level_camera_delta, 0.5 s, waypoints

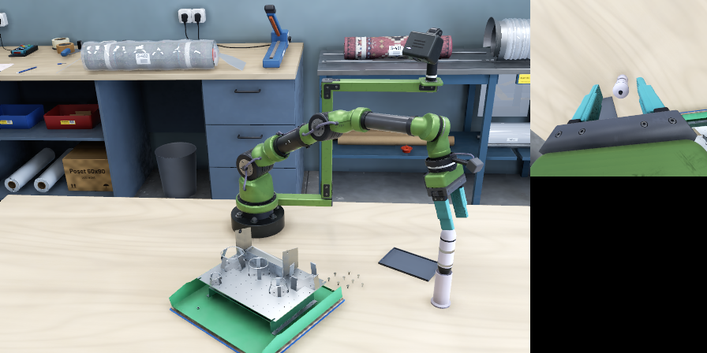R 412 662 1145, 24 95 -22, -67 0 -74, 62. Camera 907, -2 42 91, 100 4 0

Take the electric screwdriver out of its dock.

R500586499500500500488
